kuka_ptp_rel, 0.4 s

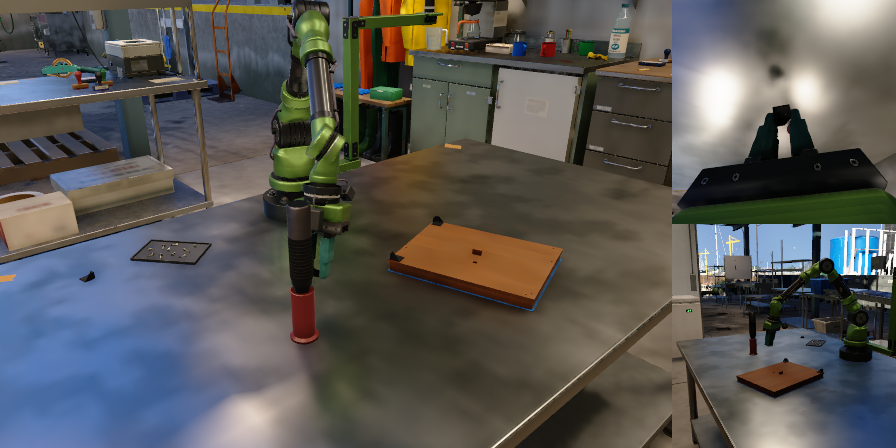R joints 18 29 -11 104 -15 42 25, 399 -233 74, 12 -21 -97, 86 50 -1, 21. Camera 1079 -730 534, -71 57 -40, 63 78 -2

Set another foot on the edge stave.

PTP_REL {A1 -4.41, A2 4.00, A3 5.88, A4 -8.21, A5 -2.28, A6 3.73, A7 -7.67}
GRIP(0.4)
